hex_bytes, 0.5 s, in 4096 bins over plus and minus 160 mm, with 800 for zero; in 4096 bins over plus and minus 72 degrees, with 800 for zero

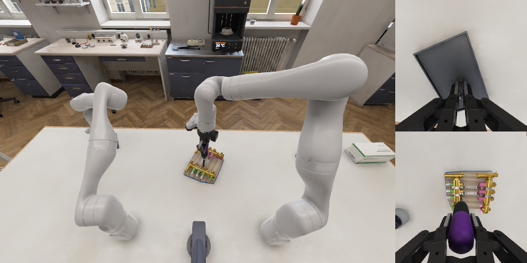R 34 590 445, -1 100 0, 44 0 90, 35. L -613 795 664, 0 100 0, -100 0 -9, 6. Camera 826, 0 73 68, 100 0 0

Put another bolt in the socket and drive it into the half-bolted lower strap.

7FD7FD7BD800800800FFE7F8801826800800800E7B
